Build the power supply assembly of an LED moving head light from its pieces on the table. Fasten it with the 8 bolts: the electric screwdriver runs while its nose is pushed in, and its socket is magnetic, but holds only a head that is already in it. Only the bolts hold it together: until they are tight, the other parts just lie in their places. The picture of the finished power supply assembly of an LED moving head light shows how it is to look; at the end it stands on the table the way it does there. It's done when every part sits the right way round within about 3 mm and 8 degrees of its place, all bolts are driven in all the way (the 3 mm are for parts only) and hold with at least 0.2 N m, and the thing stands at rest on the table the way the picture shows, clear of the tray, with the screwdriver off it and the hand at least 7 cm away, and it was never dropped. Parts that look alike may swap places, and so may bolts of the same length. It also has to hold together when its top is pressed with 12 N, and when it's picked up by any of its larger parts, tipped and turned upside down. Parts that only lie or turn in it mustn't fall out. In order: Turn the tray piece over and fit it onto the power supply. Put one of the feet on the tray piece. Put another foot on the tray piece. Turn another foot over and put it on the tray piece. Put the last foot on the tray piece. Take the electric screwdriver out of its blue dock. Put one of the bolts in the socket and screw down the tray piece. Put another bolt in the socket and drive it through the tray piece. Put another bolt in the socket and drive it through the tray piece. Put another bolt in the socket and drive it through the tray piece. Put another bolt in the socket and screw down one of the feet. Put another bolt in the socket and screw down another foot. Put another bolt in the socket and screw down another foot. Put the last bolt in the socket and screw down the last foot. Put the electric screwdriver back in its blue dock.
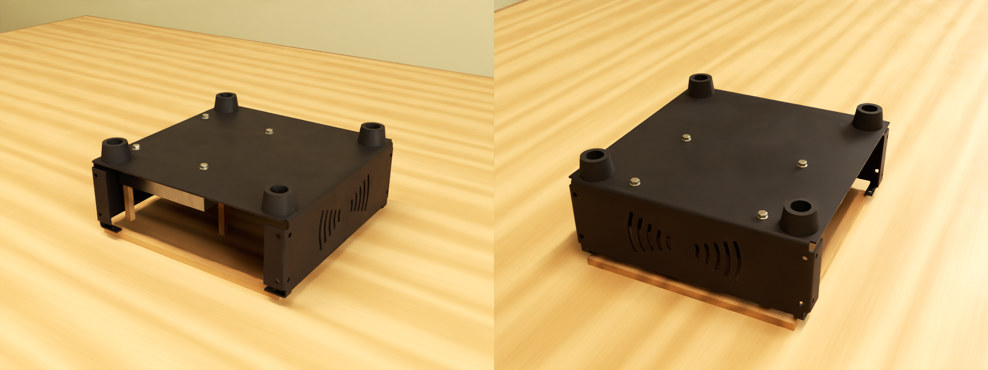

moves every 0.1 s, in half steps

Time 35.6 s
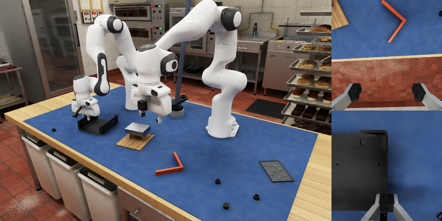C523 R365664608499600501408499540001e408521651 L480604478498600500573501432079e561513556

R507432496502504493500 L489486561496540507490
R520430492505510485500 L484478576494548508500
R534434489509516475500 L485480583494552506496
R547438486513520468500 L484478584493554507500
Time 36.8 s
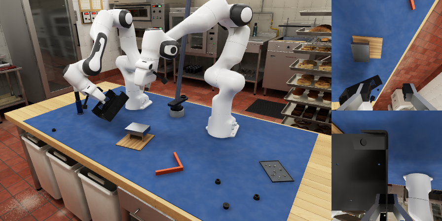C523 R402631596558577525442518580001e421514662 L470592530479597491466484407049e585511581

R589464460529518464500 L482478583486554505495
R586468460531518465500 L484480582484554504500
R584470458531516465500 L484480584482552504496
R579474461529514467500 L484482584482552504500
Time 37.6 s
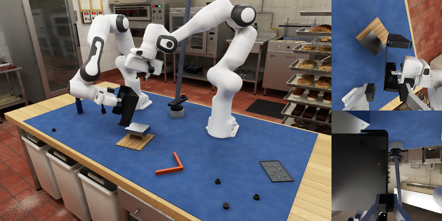C523 R430622582585539536462498592001e416521646 L462587563466593486416464460037e594513583

R507496493500502492500 L475542521493516501500
R501496499 L480544505
L486536497501502501503
L492520497
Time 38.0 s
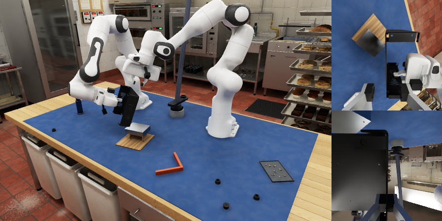C523 R431622582586538536462498593001e415521645 L458595564465593486414463465040e587512581

R500498500494500497500
L500500500500500500496
R500498500496500496500
hold
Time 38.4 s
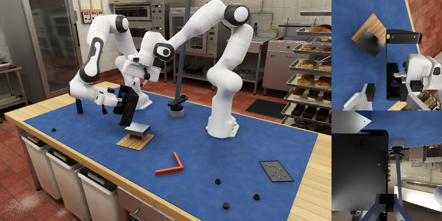C523 R431622582586537535462500593001e415521645 L458596564465593486414463465036e586511581

hold
hold
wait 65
L499504499
L494514497
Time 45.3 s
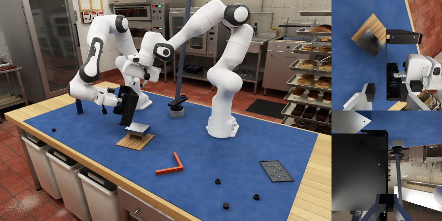C523 R431622582586537535462500593001e415521645 L458596564465593486414463465036e586511581

L490526493
L486536491501498499500
L485540493
L485540495
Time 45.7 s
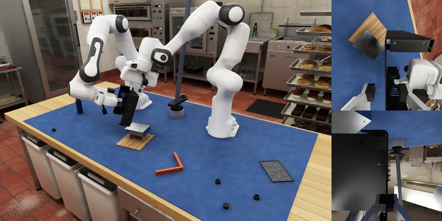C523 R431622582586537535462500593001e415521645 L455604562466593487414464464036e579511579

L487536495
L490532496
L492522497
L497510500
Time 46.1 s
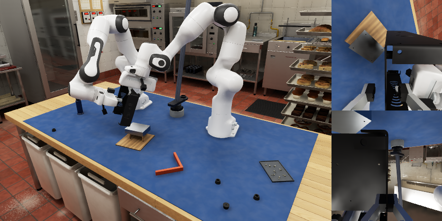C523 R431622582586537535462500593001e415521645 L453609561466593487414464464036e573510577

L499502501
hold
L500500500499500499464
hold
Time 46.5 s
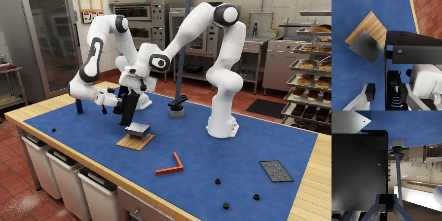C523 R431622582586537535462500593001e415521645 L453609562467593486414464464036e572510577

L500500500500500500500
hold
hold
hold
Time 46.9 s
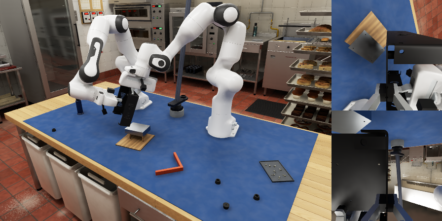C523 R431622582586537535462500593001e415521645 L453610562466593486414464465001e572510577

R501498499
hold
hold
R501498499496500498500
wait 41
R500498500499500501527
hold
